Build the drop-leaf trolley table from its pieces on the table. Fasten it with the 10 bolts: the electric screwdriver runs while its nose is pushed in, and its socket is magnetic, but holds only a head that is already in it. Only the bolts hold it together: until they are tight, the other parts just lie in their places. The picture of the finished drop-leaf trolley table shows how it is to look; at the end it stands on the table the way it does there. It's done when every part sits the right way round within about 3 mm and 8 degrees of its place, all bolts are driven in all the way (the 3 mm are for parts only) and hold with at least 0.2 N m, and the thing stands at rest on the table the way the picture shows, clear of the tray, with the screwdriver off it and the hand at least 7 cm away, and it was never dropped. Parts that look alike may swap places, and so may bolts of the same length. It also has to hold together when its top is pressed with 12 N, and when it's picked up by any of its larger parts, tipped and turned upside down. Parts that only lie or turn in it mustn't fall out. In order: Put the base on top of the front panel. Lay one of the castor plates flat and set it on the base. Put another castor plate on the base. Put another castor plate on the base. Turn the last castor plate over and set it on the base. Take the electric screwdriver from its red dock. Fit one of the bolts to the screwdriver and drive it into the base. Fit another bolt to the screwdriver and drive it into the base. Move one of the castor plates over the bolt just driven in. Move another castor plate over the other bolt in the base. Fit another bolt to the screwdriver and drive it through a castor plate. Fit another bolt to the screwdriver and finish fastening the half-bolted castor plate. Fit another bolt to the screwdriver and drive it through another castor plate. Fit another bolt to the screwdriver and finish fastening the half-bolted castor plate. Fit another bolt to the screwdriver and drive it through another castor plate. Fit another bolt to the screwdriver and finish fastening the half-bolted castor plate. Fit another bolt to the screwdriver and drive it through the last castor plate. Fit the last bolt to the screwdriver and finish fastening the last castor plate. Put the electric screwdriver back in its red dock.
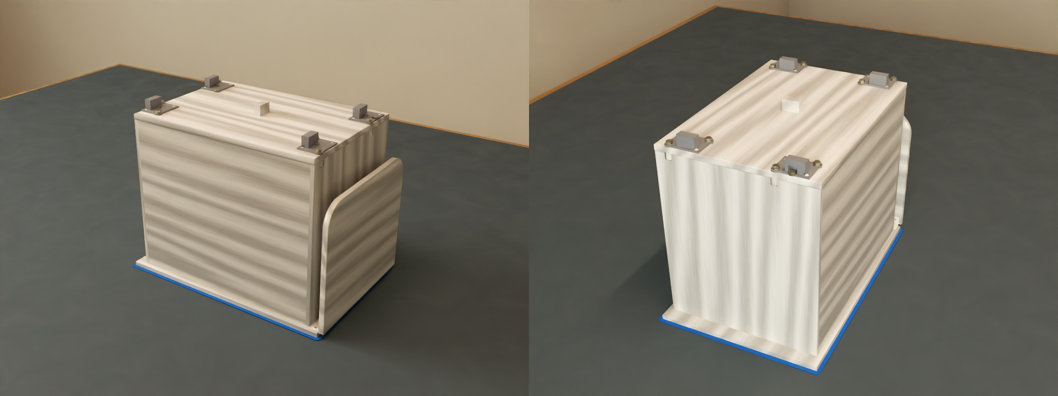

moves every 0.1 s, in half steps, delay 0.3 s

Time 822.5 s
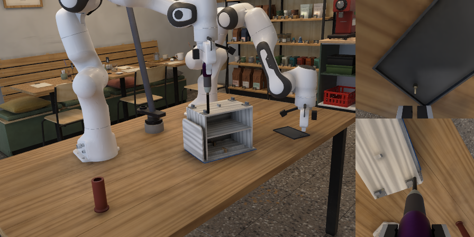C516 R523550571501600500510500401037e407474593 L635632623500600500534500594005e568501675

hold
hold
hold
hold
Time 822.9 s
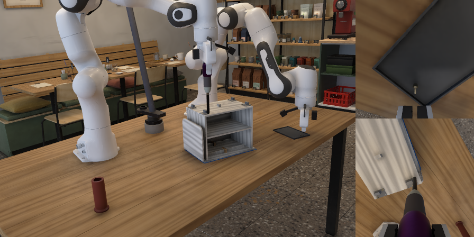C516 R523550571501600500510500401037e407474593 L635632623500600500534500594005e568501675

hold
hold
hold
hold
